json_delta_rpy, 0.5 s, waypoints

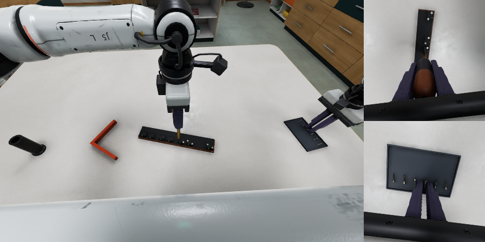R 415 -572 15, 0 0 -100, 98 19 0, 9. L 386 -5 168, 0 0 -100, -100 0 0, 32. Base. Camera 141 -3 522, 56 -3 -83, -5 -100 0

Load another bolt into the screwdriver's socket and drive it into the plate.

{"right": {"position": {"x": 0.1, "y": 0.4, "z": 3.0}, "grip": 0.00}, "left": {"position": {"x": 0.0, "y": -0.1, "z": 1.0}, "rotation": {"roll": 0.1, "pitch": 0.0, "yaw": 0.0}, "grip": 0.17}, "base": {"forward": 0.0, "left": -0.1, "turn_left": 0.0}}
